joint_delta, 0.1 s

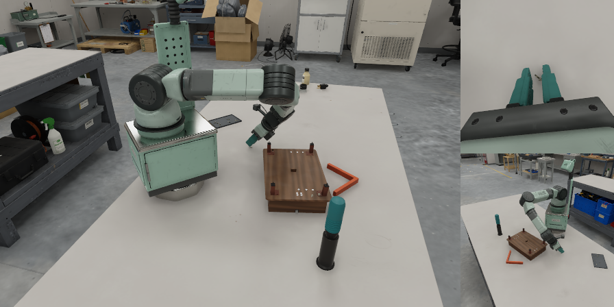R joints -47 83 55 102 -41 45 87, -92 372 35, -54 -28 -79, -45 90 -1, 20. Camera 920 -245 697, -76 39 -52, 46 89 -2

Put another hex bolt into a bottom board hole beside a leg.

R472605553327563740307500
